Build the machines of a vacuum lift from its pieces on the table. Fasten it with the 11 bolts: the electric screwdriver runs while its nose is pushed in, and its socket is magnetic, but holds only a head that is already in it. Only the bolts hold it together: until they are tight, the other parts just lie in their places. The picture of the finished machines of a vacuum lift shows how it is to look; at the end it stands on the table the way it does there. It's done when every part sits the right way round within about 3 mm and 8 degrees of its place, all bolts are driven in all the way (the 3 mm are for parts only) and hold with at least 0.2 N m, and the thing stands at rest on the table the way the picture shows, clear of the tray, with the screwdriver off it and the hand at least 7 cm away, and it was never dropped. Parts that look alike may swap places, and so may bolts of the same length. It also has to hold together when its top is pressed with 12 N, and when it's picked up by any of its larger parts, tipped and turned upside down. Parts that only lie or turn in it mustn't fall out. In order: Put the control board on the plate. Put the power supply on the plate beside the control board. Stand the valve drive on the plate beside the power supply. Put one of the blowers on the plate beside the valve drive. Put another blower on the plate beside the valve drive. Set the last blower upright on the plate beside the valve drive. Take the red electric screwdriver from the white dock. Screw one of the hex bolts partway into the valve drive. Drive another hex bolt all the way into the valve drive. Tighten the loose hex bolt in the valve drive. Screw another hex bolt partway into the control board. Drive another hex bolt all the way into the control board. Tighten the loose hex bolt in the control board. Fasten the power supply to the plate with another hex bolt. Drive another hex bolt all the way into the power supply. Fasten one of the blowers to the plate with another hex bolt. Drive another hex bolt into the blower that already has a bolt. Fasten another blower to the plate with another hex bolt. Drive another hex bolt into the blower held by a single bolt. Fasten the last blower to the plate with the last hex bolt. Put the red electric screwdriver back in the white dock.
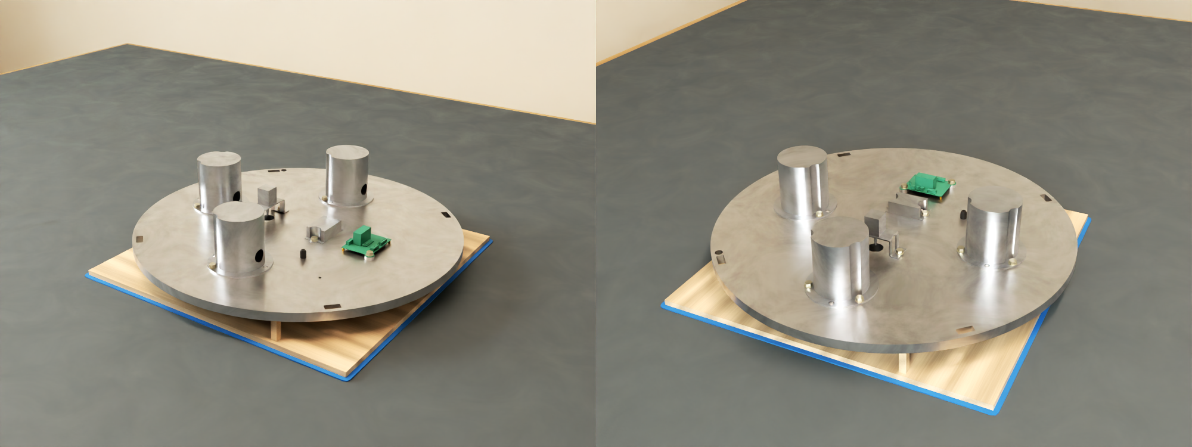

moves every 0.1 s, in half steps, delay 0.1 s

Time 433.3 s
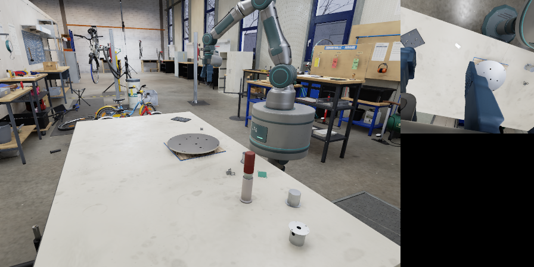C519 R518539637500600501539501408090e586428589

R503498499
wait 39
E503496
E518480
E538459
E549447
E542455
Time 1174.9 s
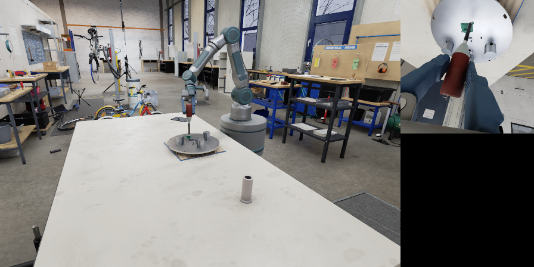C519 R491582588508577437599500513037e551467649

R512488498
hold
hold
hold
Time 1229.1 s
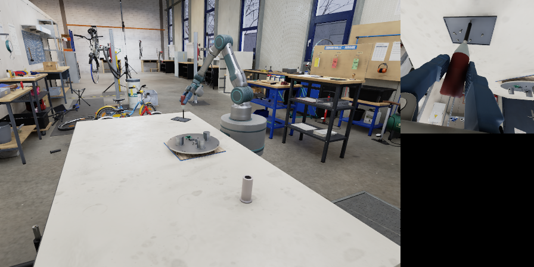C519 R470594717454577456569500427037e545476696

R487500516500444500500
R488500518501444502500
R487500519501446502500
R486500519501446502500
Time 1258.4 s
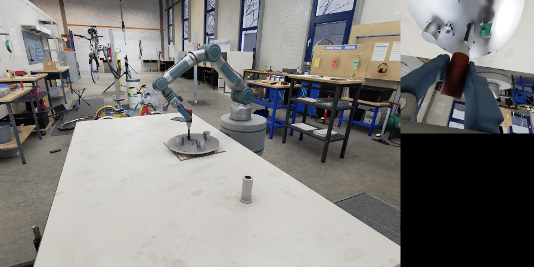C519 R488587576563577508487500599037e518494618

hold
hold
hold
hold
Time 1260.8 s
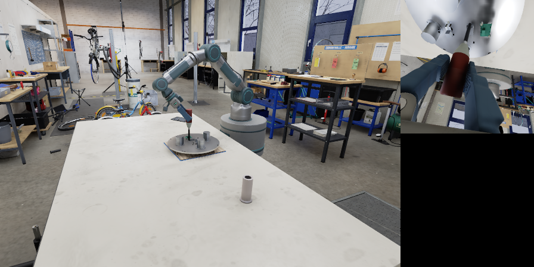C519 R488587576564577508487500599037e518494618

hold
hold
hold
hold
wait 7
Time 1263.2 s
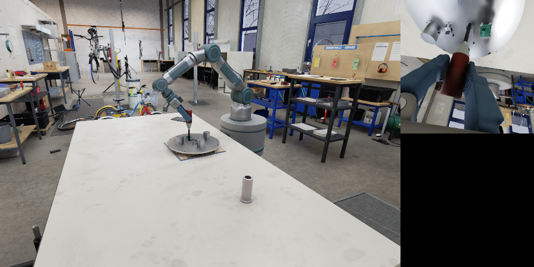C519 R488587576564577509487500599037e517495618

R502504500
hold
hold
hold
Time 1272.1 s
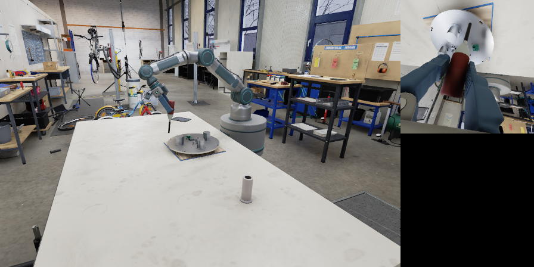C519 R461575578555583493505504600037e509500624

R478496601496560498500
R485502602498558499500
R486502598497558499500
R482500597497558499500
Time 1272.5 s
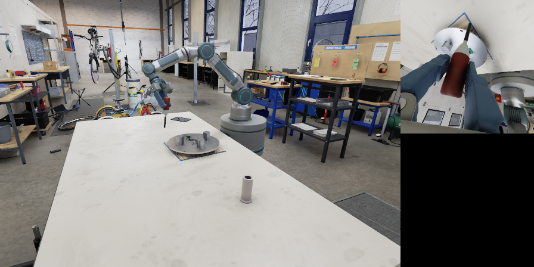C519 R455574599547582468547507588037e512490642

R477496599498558497500
R476494600498558497500
R480494600499558499500
R481492598498558499500
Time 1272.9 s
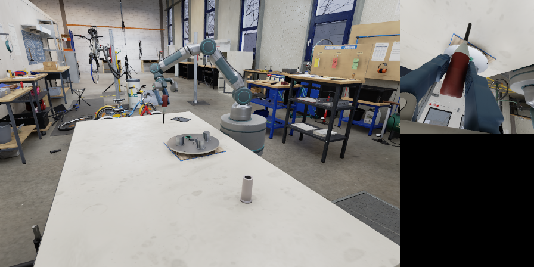C519 R450575621530580449580508559037e517484657

R480492597498558496500
R483494597497556496500
R485496599499556497500
R483496601498558500500
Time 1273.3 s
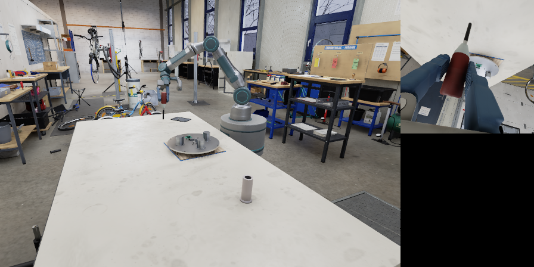C519 R445574642507579438598506519037e524480668

R479496602498558498500
R476496602498558498500
R476494603498558498500
R475492604500560498500
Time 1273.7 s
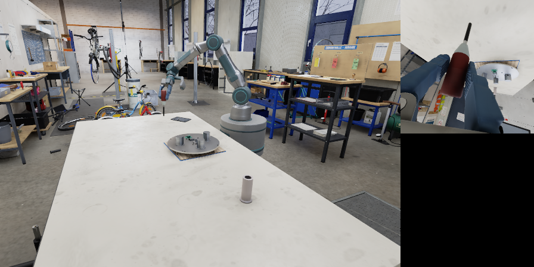C519 R441574664481577439597504476037e530477676

R478496604499560498500
R483500603499558498500
R494504603499556498500
R517512597499550498500
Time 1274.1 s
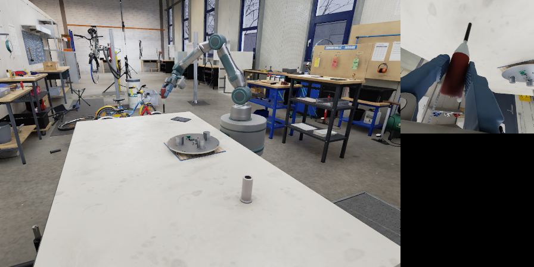C519 R436574687458577452577502436037e535476681

R540520582499540499500
R566530552500524500500
R582538526500510500500
R590542512
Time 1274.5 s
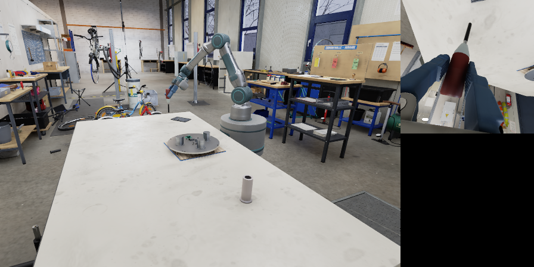C519 R443579705447577464555500417037e541474684

R584546506501500498500
R556540505
R525530502
R507516500
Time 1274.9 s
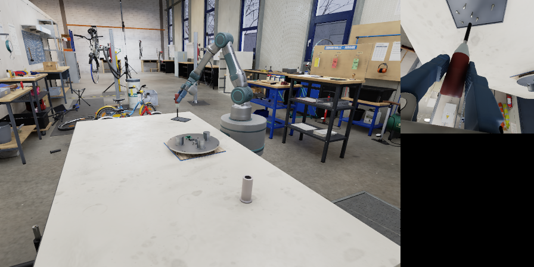C519 R459589707446577465554500416037e546473686

hold
hold
R504494498502500501500
R503496499
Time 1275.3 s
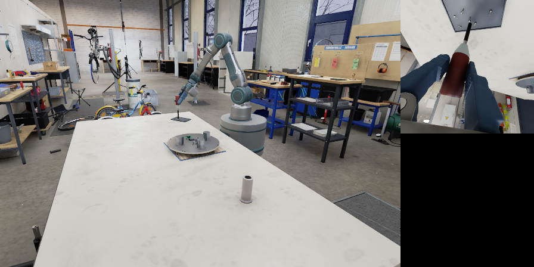C519 R460592707447577465554499416037e545473687

hold
hold
hold
hold
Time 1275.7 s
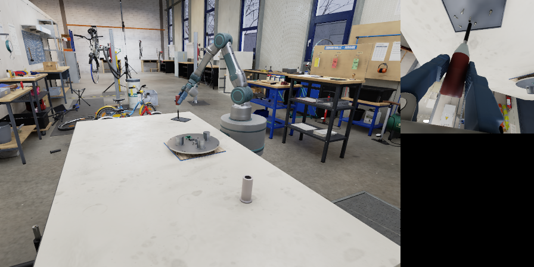C519 R460592707447577466554500416037e545473687

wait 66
R503498502
R505500508
R505504508
R504506505
R506504502
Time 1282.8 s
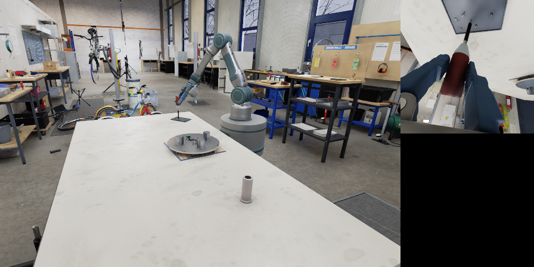C519 R460593708447577465554500416037e544474688

R512500500502504501500
R520500499502508501500
R531500496500512500500
R537500493498514499500
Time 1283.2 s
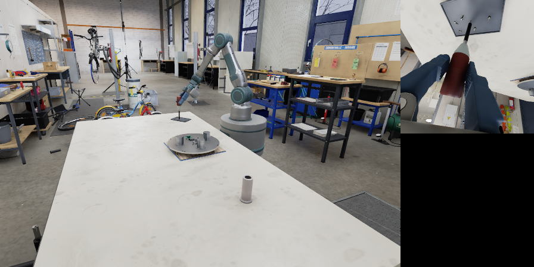C519 R463594709444577468551501414037e545473688

R539500493499516497500
R538500493499516497500
R538500497500516500500
R537500502500516500500
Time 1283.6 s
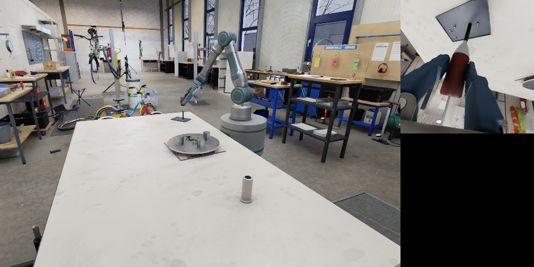C519 R471594708440576476539501408037e553470683

R534500506499518497500
R534500511499518497500
R535502515501516498500
R531502514500512500500
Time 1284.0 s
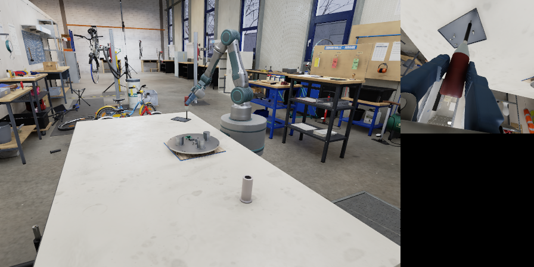C519 R477594710438577483528501404037e556468681

R524500509
R517498505499502498500
R512496501
R502494499502500492500
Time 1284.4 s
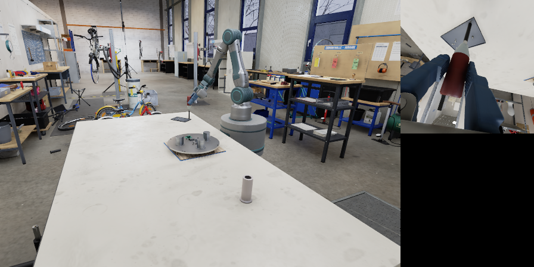C519 R481593711437576484524500403037e559467680

R491490496504496484500
R473492492502490474500
R457498491503486462500
R446506492504484453500
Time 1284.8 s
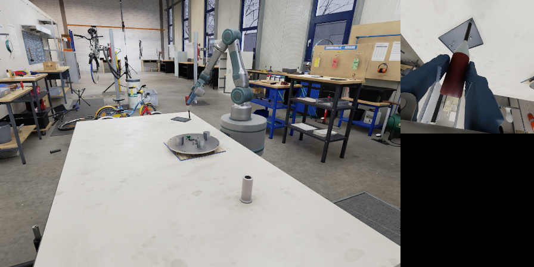C519 R478593710450585483528497404037e558467679

R441514487505484447500
R444522485505482443500
R446528484507482441500
R450532486506482443500
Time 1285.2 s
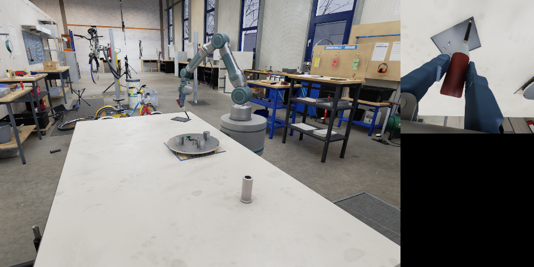C519 R463598707496598482538485409037e533478683

R456538487503480443500
R462540486504482445500
R473534487504486455500
R484522487502490470500
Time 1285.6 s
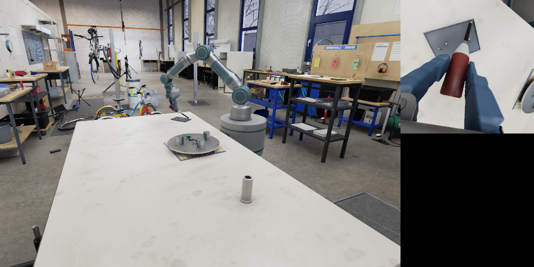C519 R455606705534593486540472413037e512493685

R497508494501494487500
hold
R503496499
hold
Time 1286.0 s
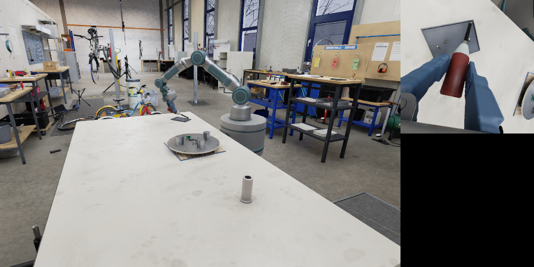C519 R454609704543589488541469414037e503502685

hold
hold
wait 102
R501494506498504499500
R499492513492512497500
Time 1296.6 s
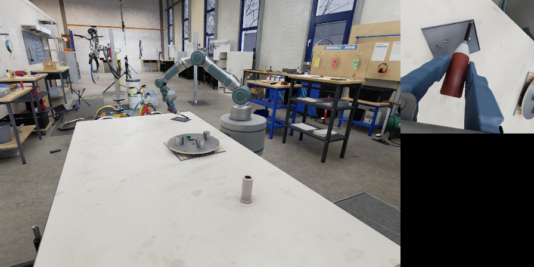C519 R454609704543590488541469414037e503502685

R496492521488516497500
R495492525487518499500
R495492527487520500500
R496492529487520500500
